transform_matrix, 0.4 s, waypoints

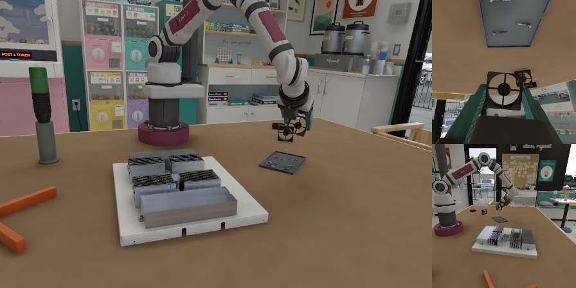R 313 297 113, -50 60 -62, -82 -56 12, 52. Camera 949 -277 298, -85 43 -30, 43 90 5
matrix: 0.275 -0.819 -0.504 0.313 -0.567 -0.561 0.603 0.297 -0.777 0.120 -0.618 0.113; gripper: 0.052

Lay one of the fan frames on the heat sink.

matrix: 0.233 -0.930 -0.284 0.346 -0.878 -0.327 0.350 0.154 -0.419 0.168 -0.893 0.136; gripper: 0.042
